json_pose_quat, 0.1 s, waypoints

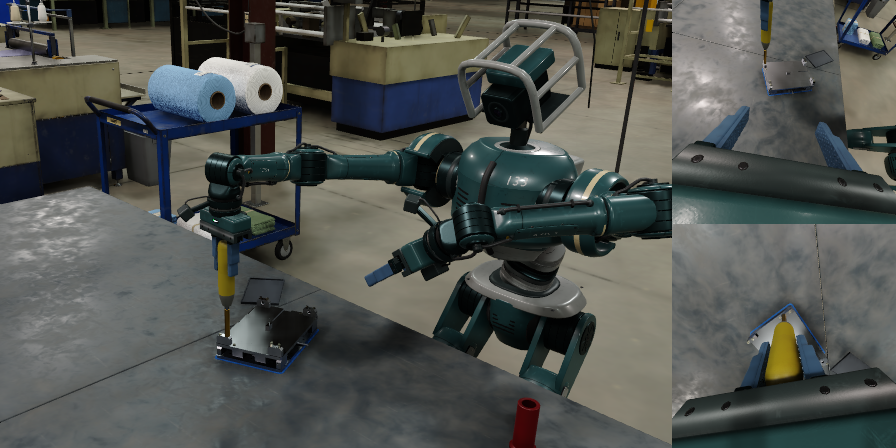R 614 -303 219, 0 0 -100, 1 -100 0, 34. L 513 48 297, 1 -78 -63, -100 -2 0, 90. Base. Camera 1440 791 816, -68 -65 -34, -70 72 3
{"right": {"position": [0.614, -0.303, 0.219], "rotation": [0.002, 1.000, 0.006, 0.001], "gripper": 0.034}, "left": {"position": [0.513, 0.048, 0.297], "rotation": [0.301, 0.643, -0.633, 0.308], "gripper": 0.090}, "base": [0.000, 0.000, 0.000]}

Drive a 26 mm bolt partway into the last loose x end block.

{"right": {"position": [0.614, -0.303, 0.213], "rotation": [0.002, 1.000, 0.007, 0.006], "gripper": 0.000}, "left": {"position": [0.513, 0.049, 0.296], "rotation": [0.301, 0.645, -0.632, 0.306]}}
